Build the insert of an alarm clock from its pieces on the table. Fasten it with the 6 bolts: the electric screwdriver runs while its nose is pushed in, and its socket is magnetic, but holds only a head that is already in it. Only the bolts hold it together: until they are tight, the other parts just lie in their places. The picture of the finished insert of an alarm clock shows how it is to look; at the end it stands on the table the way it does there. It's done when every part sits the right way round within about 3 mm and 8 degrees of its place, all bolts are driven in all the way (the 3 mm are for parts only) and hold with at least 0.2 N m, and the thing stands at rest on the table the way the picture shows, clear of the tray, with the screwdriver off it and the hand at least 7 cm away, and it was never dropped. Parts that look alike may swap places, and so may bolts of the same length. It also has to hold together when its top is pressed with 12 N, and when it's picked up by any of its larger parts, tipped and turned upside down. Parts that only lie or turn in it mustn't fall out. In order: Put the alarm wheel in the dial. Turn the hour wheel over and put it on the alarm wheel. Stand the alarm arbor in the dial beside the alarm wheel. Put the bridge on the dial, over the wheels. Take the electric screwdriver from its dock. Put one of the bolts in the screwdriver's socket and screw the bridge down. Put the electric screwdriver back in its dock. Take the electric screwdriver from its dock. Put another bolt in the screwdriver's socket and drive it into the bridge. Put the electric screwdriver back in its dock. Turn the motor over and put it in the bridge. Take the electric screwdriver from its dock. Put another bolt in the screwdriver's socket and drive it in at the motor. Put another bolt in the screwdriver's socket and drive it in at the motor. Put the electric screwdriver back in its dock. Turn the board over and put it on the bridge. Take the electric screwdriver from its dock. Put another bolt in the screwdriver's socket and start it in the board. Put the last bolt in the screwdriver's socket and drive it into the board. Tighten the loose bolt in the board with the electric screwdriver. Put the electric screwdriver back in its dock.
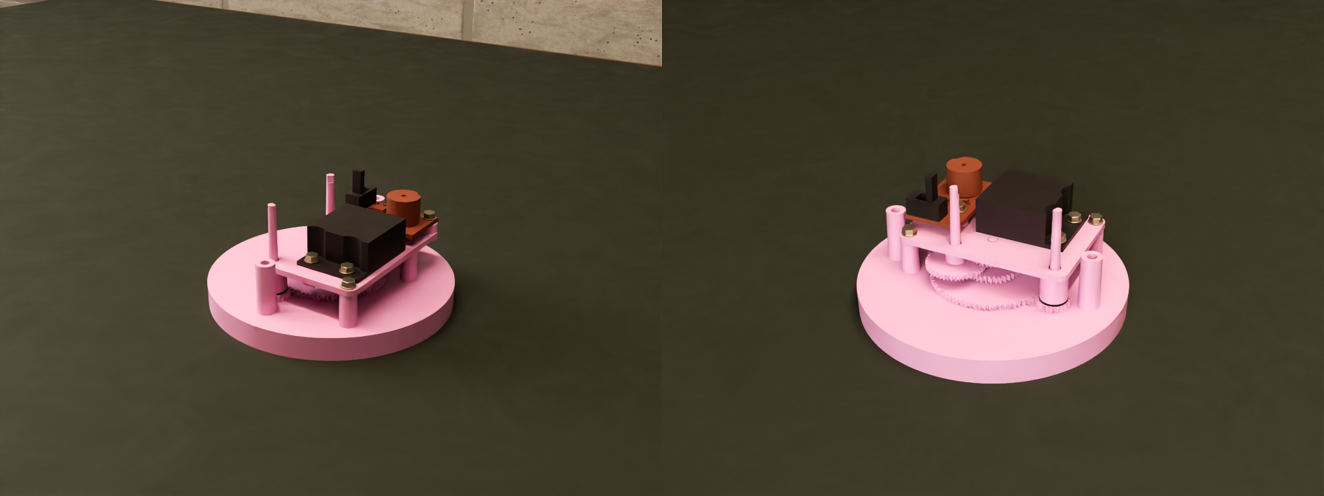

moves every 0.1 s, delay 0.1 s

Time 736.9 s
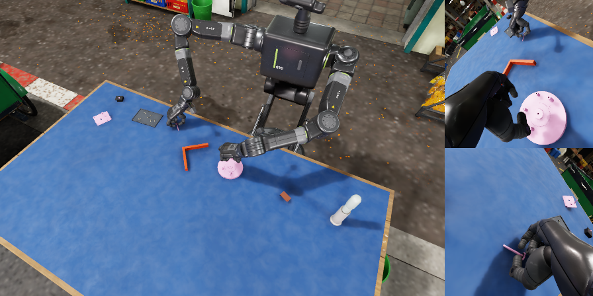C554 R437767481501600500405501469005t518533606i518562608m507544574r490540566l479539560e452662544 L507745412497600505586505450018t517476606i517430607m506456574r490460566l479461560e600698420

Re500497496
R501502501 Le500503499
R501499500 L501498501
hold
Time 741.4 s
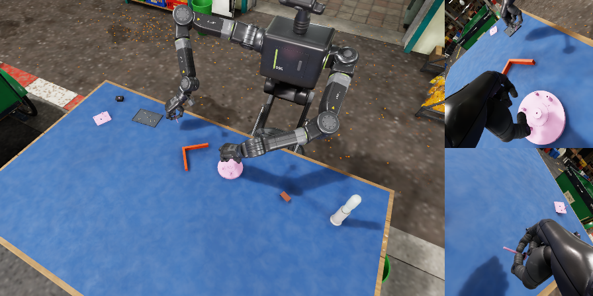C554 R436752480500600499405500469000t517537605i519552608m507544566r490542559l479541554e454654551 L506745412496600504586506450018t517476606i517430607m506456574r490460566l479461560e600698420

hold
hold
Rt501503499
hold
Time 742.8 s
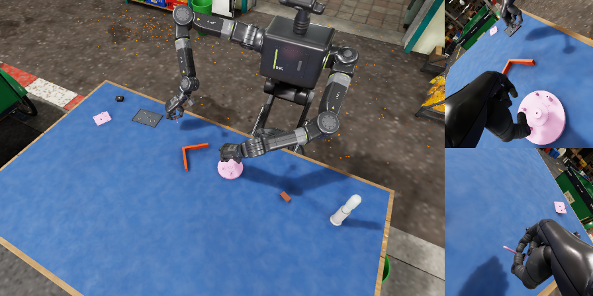C554 R436752480500600499405500469000t518537606i519551608m507544566r490542559l479541554e454654551 L506745412496600504586506450018t517476606i517430607m506456574r490460566l479461560e600698420

hold
Rt501503499
hold
hold
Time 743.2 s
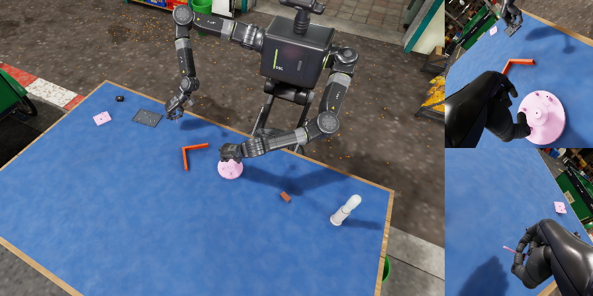C554 R436752480500600499405500469000t518538606i519551608m507544566r490542559l479541554e454654551 L506745412496600504586506450018t517476606i517430607m506456574r490460566l479461560e600698420

hold
hold
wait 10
R502497499 L501498501501500500500t500496500i500504500
R506495497499499500500 L501493501502499501500t500495500i500505500
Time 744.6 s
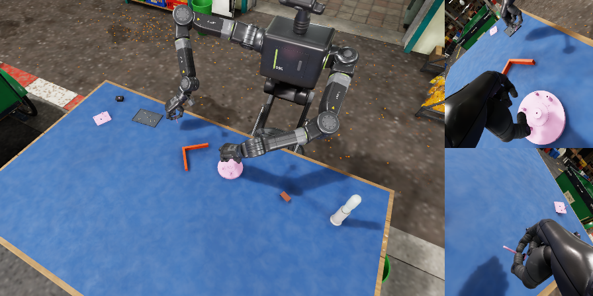C554 R436752480500600499405500469000t518538606i519551608m507544566r490542559l479541554e454654551 L506745412496600505586506450017t517475606i517431607m506456574r490460566l479461560e600698420

R511491493496499499500 L502487501504498504500
R517487488494498498500 L502481501507497506500i500505500
R522483483492497497500 L503477502510496507500t500499500
R526481479490497496500 L503470503513495509500t500498500i500503500
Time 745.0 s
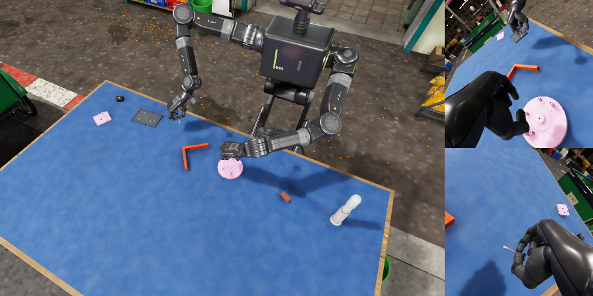C554 R443747475503600492406500467000t518538606i519551608m507544566r490542559l479541554e455654552 L506738413489598514587517454009t517471606i518437608m506456574r490460566l479461560e604699419

R529479476489496495500 L503467503514494510500t500497500
R531476474489496495500 L502467503514494510500t500499499i500502499
R531475474489496495500 L502468503514494510500t501495498i501507497m500500498r500500498l500499498
R531476475489496495500 L503469503514494511500t501490496i502511495m500500497r500500497l501500497e513507498
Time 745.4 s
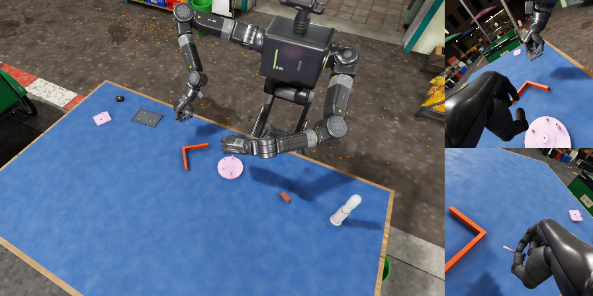C554 R455738463511597477408501462000t518538606i519551608m507544566r490542559l479541554e455653552 L506724415473591532587537468005t517468605i518440607m506456574r490460565l479461559e609702418

R531476475488496495500 L503469504515494511500m500500497r500500497l501500497
R531477474488497495500 L503469503515494510500t500503502i499494503m500500502r500500502l500500502
R531478474488496495500 L503469502514495510500i498491504m500500502r500500502l500500502
R531477475489496496500 L503468502514495511500m500500502r500500502
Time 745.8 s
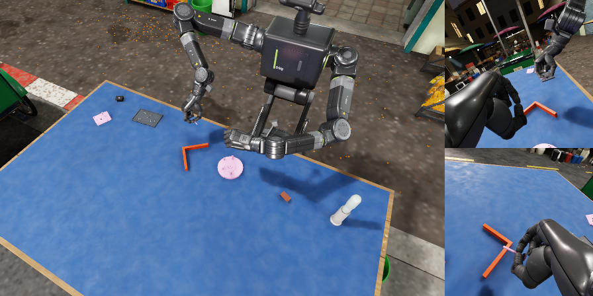C554 R468728452519590461410500456000t518538606i519551608m507544566r490542559l479541554e455651548 L506711416457578546582555484002t518465605i518441607m506456573r490460565l479461559e614706418

R530476476489496496500 L503469503514494511500m500500501r500500501l500500501
R531476476488496495500 L503472505513494510500
R532477477488496495500 L501478507512495508500e506510503
R531478477488496495500 L496488509509497506500
